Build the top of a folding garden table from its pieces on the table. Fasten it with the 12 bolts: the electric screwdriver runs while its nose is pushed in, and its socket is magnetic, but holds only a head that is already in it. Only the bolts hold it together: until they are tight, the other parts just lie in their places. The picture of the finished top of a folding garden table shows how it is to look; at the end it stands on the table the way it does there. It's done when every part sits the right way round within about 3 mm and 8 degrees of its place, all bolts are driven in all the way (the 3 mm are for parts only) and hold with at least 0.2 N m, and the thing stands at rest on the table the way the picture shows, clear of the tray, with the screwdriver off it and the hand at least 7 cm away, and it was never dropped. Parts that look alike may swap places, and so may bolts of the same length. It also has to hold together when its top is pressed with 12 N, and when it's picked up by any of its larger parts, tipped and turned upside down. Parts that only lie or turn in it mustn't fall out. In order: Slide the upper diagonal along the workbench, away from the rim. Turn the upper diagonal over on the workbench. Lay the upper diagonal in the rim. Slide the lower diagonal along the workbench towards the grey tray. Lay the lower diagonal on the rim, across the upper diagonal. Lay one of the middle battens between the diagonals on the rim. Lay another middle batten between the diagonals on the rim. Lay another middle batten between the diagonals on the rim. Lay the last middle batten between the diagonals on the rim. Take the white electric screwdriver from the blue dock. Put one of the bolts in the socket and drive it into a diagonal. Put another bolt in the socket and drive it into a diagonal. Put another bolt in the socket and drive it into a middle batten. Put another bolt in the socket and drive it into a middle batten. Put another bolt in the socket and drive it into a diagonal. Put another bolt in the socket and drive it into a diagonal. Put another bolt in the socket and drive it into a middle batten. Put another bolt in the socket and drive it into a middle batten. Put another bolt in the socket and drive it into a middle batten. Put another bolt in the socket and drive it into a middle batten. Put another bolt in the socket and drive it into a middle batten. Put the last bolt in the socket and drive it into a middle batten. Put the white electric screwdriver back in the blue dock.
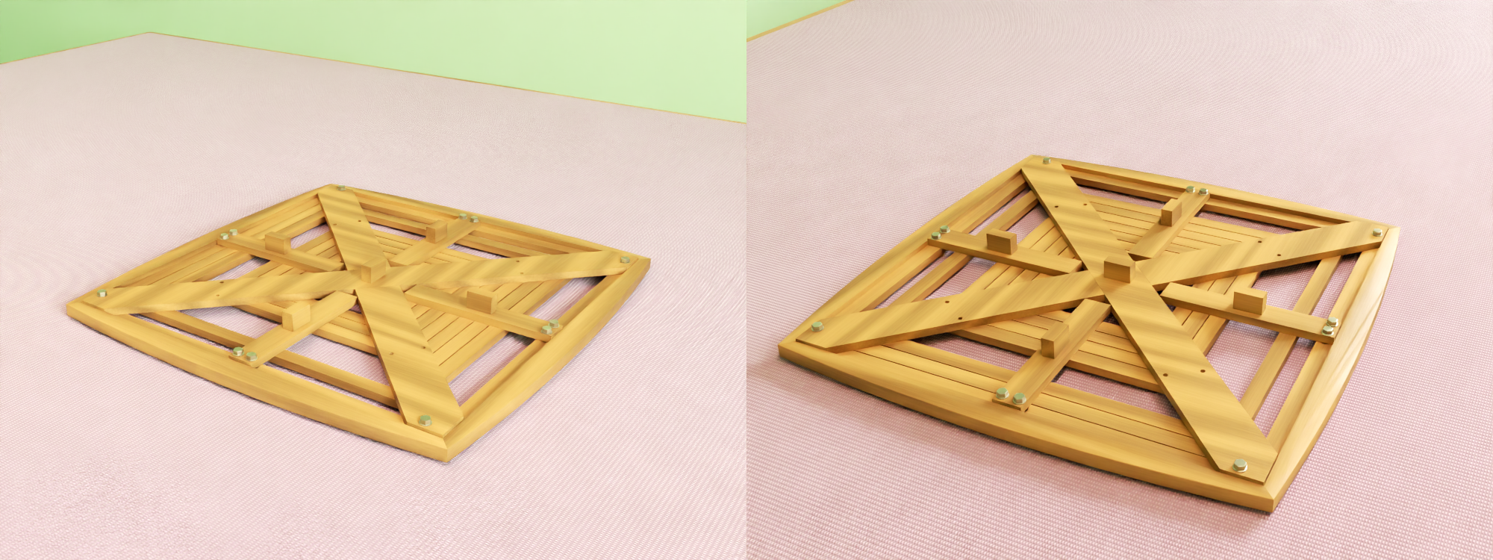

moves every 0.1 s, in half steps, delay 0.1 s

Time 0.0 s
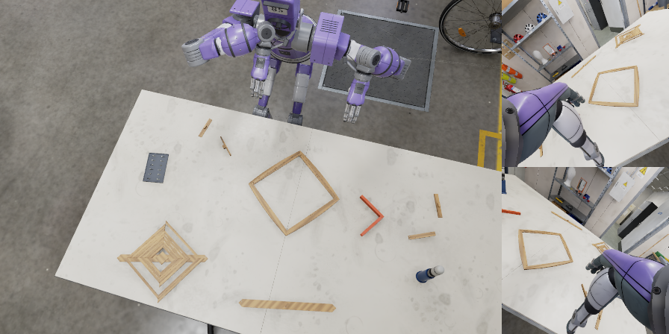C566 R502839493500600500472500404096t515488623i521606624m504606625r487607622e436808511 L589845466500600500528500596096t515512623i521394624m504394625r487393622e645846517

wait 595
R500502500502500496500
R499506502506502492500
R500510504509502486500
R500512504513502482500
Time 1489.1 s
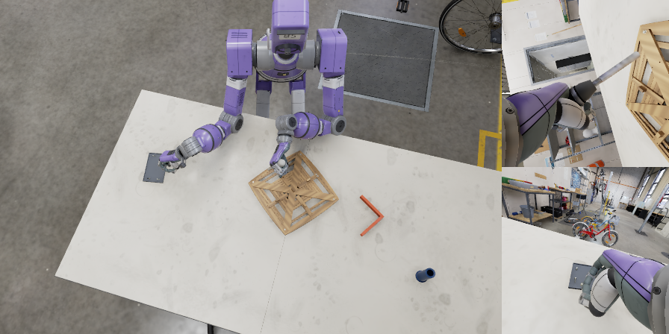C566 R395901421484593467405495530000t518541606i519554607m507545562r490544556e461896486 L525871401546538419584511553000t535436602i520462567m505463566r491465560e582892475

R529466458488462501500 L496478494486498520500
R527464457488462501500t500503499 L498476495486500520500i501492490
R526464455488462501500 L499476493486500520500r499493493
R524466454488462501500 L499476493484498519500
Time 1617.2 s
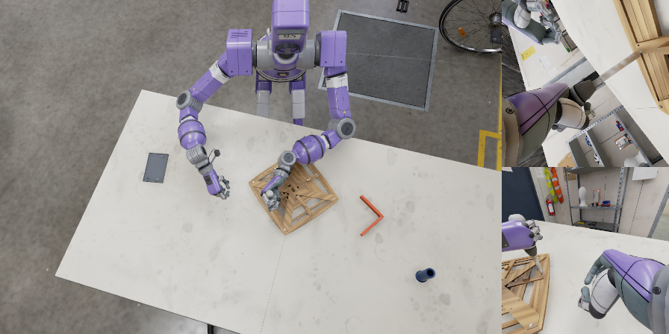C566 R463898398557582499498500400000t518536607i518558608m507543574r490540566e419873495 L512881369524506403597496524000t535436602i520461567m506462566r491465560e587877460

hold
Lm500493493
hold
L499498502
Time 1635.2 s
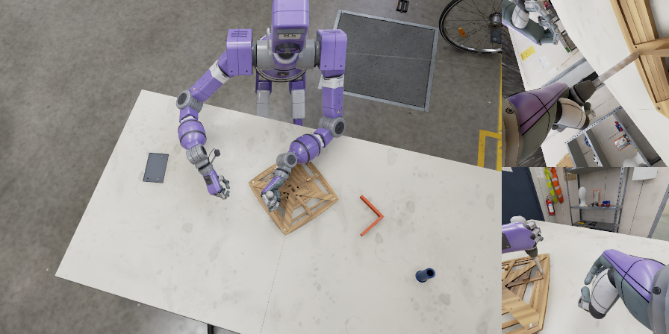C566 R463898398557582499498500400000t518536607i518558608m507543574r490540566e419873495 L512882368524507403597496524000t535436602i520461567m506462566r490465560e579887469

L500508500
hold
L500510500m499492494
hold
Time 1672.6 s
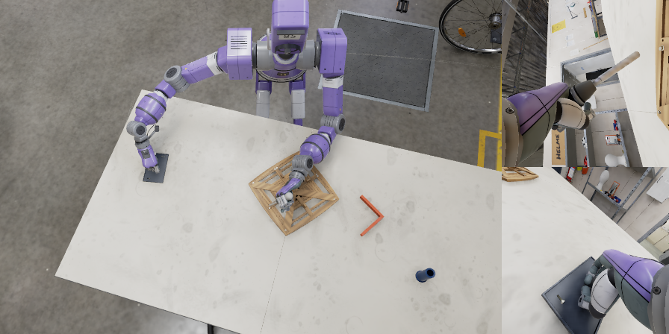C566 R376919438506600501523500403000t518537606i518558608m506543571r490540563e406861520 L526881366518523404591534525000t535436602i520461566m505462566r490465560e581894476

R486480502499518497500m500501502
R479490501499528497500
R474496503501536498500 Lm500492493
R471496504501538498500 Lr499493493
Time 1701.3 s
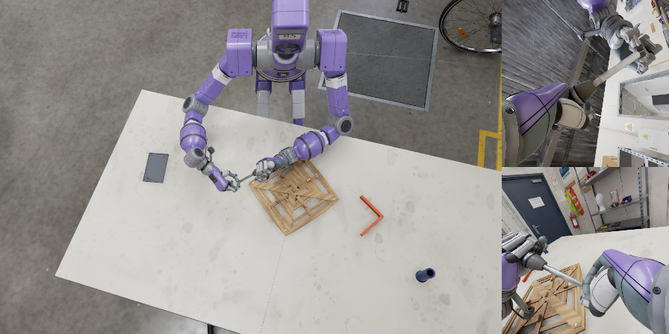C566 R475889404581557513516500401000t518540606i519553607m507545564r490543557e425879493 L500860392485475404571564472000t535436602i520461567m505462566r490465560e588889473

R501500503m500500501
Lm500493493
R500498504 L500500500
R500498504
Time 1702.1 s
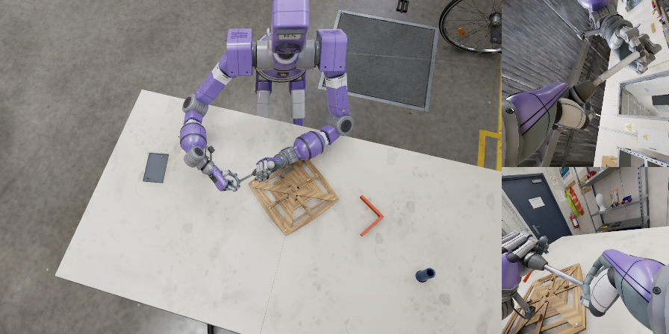C566 R475888404581557513516500401000t518541606i519554608m507545565r490542558e425879494 L500860392485475404571565472000t535436602i520461567m506463566r491465560e588889473

hold
R502500501 Lm500492494
Lr499492494
R504498502
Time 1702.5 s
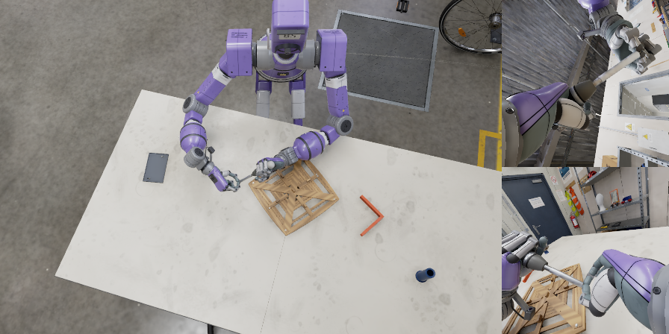C566 R476889404581557513516500401000t518541606i519554608m507545565r490542558e425879493 L500860392485475404571565472000t535436602i520461567m506462566r491465560e588889473

R502498501
R498502499
R494506499
R492508498
R489510499
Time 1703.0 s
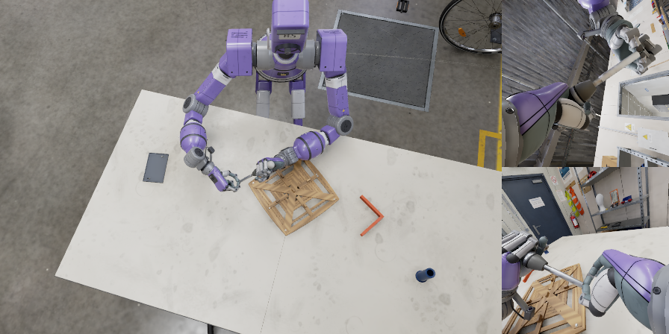C566 R475889404581557513516499401000t518541606i519554608m507545565r490542558e425880493 L500860392485475404571564472000t535436602i520461567m506462566r491465560e588889472

R489510499
hold
hold
Rt499502499
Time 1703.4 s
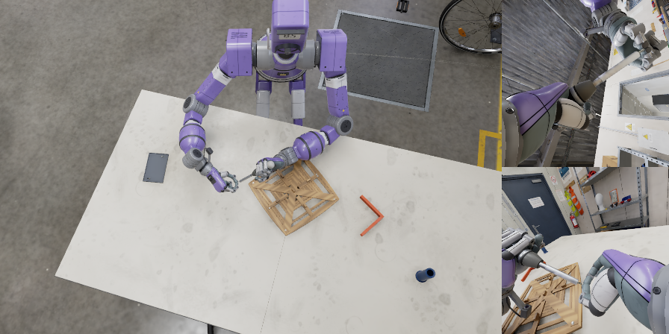C566 R474891404581557513516500401000t519541606i519553607m507545565r490542558e425880494 L500860392485475404571564472000t535436602i520461567m506462566r491465560e588889473

hold
hold
hold
Ri500497499
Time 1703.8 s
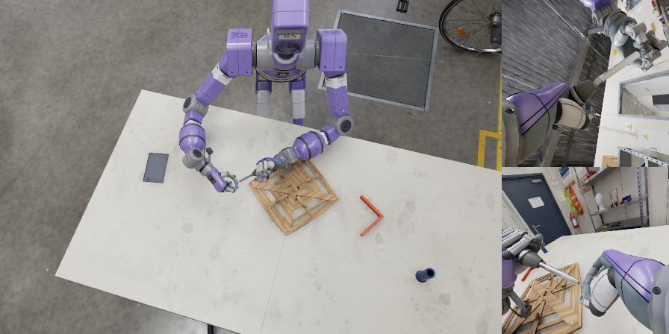C566 R474891404581557513516500401000t518542606i519553607m507545565r490542558e425880494 L500860392485475404571565472000t535436602i520461567m506462566r491465560e588889473

hold
hold
hold
Rt500503499
hold
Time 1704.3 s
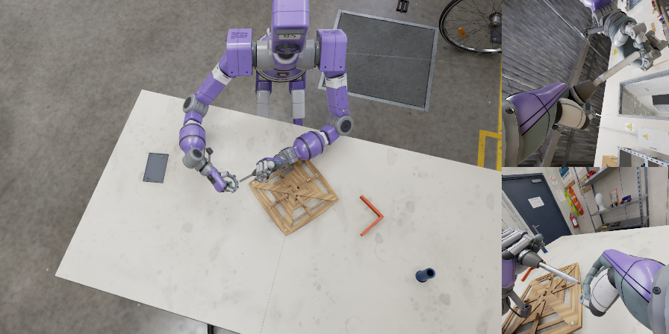C566 R474891404581557513516500401000t518541606i519552607m507545565r490542558e425880494 L500860392485475404571565472000t535436602i520461567m506462566r491465560e588889473

Lr499492494
hold
hold
hold
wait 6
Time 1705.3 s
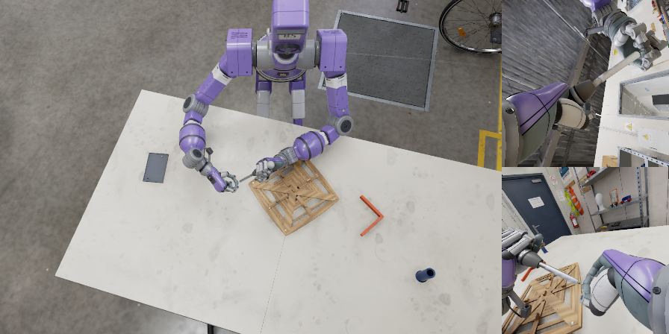C566 R474891404581557513516500401000t518542606i519552607m507545565r490542558e425880494 L500860392485475404571565472000t535436602i520461567m506462566r490465560e588889473

hold
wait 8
Lm499492493
hold
hold
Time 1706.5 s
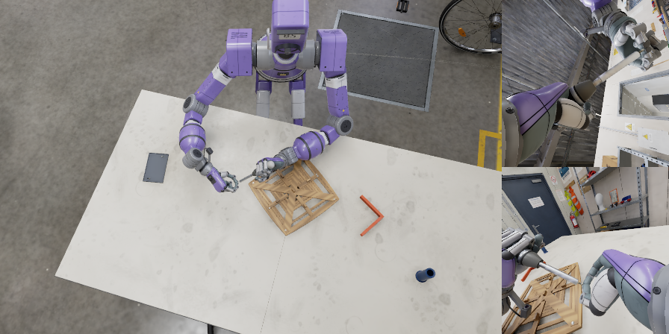C566 R474891404581557513516500401000t518542606i519552607m507545565r490542558e425880494 L500860392485475404571565472000t535436602i520461567m505462566r490465560e588889473

R500500500m500499501r500500501 L505494498502500496500
Rt500499499i500501499m500500502r500499504 L516488499503498495500
R496504498t500496500i500504500m500499507r500498507 L522490491504494487500m500492494
R492508498t500495501i499505501m500500505r500498507 L516502481506492478500
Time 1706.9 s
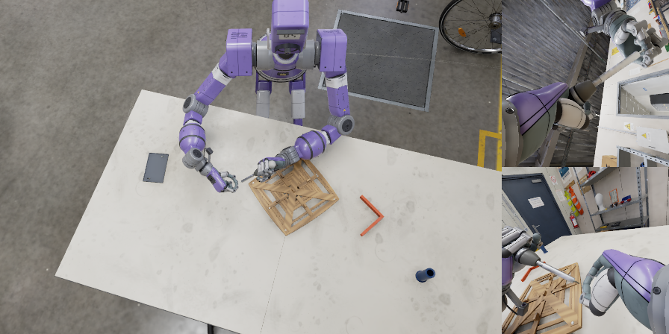C566 R473891403581557513516500401000t518541606i519554607m507544567r490541561e425880494 L502859391486477404575561475000t535436602i520461567m505462566r490465560e590890474

R487510498500502504500 L509510471509490471500
R487508496498504508500t500497500m500500502r500500502 L505514467510488469500e452536535
R487508494497506512500 L501506470506490469500
R486510491497508516500m499500502 L505512471507490470500e359554577
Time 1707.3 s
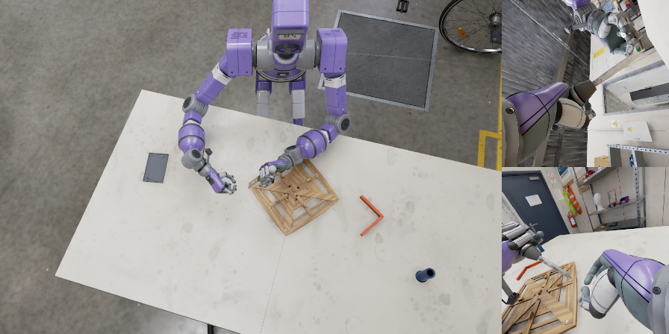C566 R471893402578561510513499401000t518536606i518557608m507544572r490540566e424879494 L504861385490484402588545484000t535436602i520461567m505462566r490465560e582895480

R486512491498510519500m499500502 L510520469510488469500
R484510492498510519500 L513532464515484467500m501492493e396508532
R486512491498510519500 L510522465515486467500e435492502
R486510491498510519500m500500501 L509518467515486469500
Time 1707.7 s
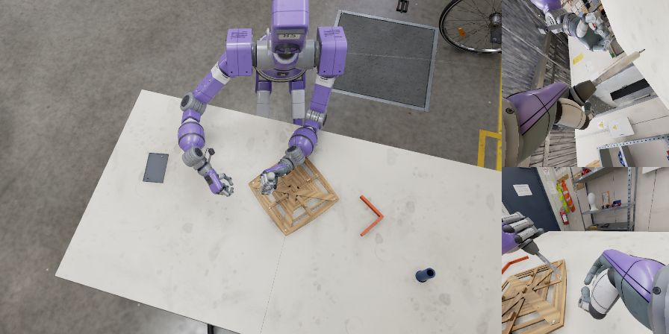C566 R467896400570571504506499400000t518536606i518558608m506543574r490540566e422878495 L506866378496493400597524494000t535436602i520461567m506462566r490465560e561899487

R486508491499510520500 L507516468515486469500i500492492m500492494e464484483
R488510492500508518500 L506516469515488469500
R493510492502508514500 L507516472513488473500e490482475
R492506494501506512500 L504524478510490478500
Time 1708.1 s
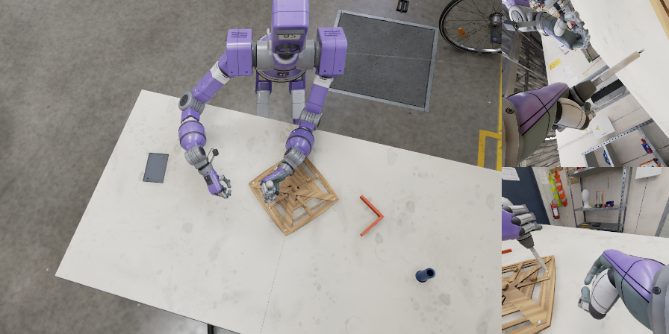C566 R465898398561579500500500400000t518536606i518558608m506543574r490540566e421876495 L508870372504502400600503504000t535436602i520461567m506462566r490465560e556895483

R493504497500504509500 L503532484507494486500i501492491e516494485
L499534493e527502491
L501530498e529504494
L500516500
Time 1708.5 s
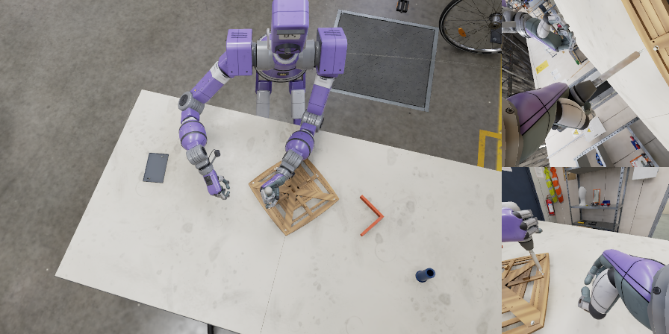C566 R464899398557582499498500400000t518536606i518558608m506543574r490540566e421875494 L508876369507504400600496507000t535436602i520461567m506462566r490465560e558895481

hold
hold
Lr499493493
Lm499492493
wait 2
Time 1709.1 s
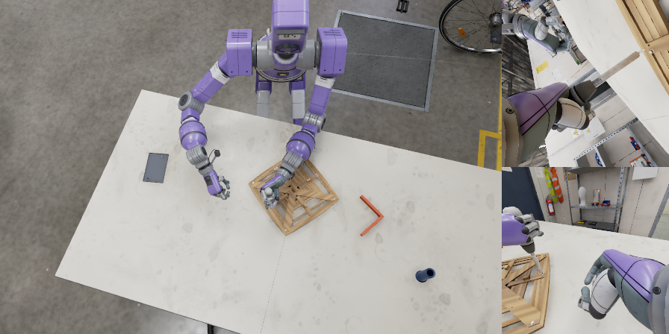C566 R464899398558582499498500400000t518536606i518558608m506543574r490540566e421875494 L508877369507504400600496507000t535436602i520461567m505462566r490465560e560895481

hold
Lm500492494
hold
Lr500493493
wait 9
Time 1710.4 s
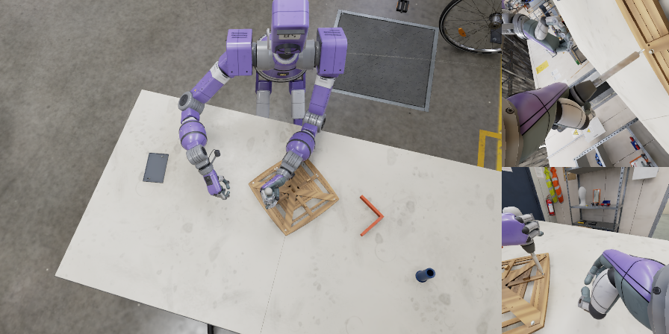C566 R464899398558582499498500400000t518536606i518558608m506543574r490540566e421875494 L508877369507504400600496507000t535436602i520461567m505462566r491465560e560895481

Li501492490r499492494
hold
hold
Lm501492494
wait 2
Lm500492494
hold
Li501492491
hold
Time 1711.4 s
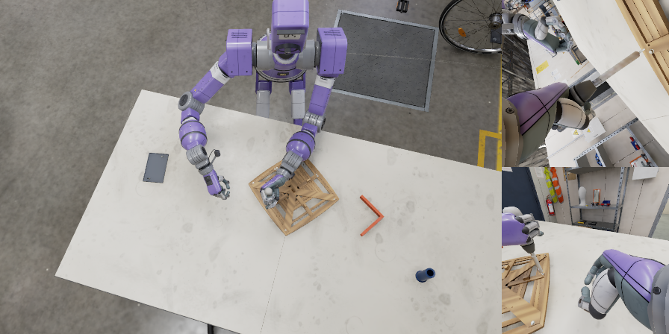C566 R464899398558582499498500400000t518536606i518558608m506543574r490540566e421875494 L508877369507504400600496507000t535436602i520461566m506462566r490465560e560895481

hold
Lm499492494
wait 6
Lm500492494
hold
hold
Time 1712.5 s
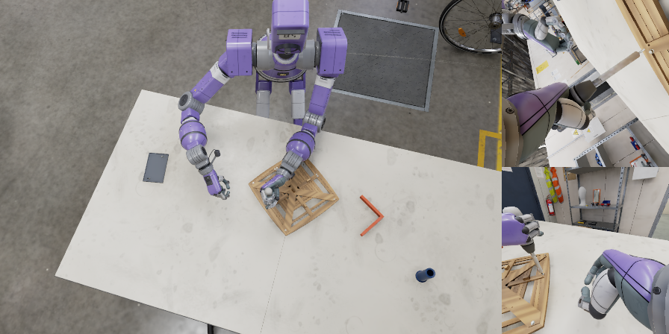C566 R464899398558582499498500400000t518536606i518558608m506543574r490540566e421875494 L508877369507504400600496507000t535436602i520461566m505462566r490465560e560895481

hold
hold
hold
hold
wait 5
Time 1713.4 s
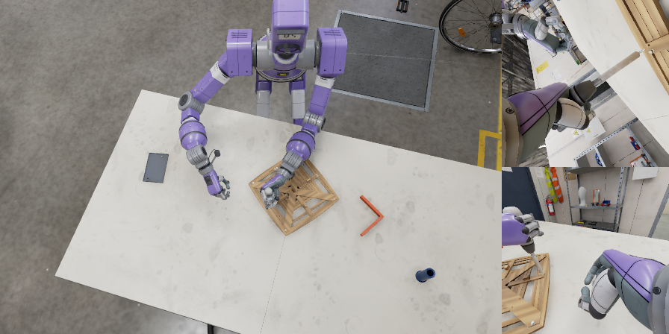C566 R464899398558582499498500400000t518536606i518558608m506543574r490540566e421875494 L508877369507504400600496507000t535436602i520461566m505462566r490465560e560895481

hold
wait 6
Lm501492494
Li500492491
hold
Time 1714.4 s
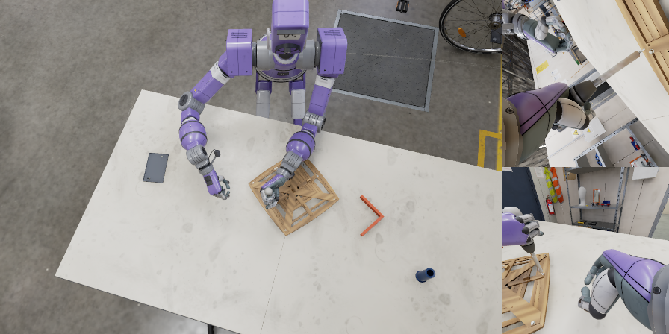C566 R464899398558582499498500400000t518536606i518558608m506543574r490540566e421875494 L508877369507504400600496507000t535436602i520461567m506462566r490465560e560895481

Lm500492494
hold
L499502502r500493493
L499508506i501492491e508504502
L499508506
Lm499492494
